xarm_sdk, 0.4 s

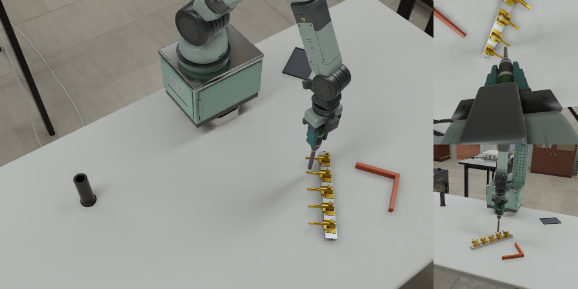R 401 80 179, 0 0 -100, 0 -100 0, 32. Camera 962 -648 1276, -50 35 -79, 57 82 0
arm.set_servo_cartesian([401.3, 80.0, 178.6, -180.0, 0.2, 0.0])
arm.set_gripper_position(288)

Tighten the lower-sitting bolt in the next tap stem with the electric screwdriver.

arm.set_servo_cartesian([406.0, 75.3, 173.3, -180.0, 0.1, 0.0])
arm.set_gripper_position(199)
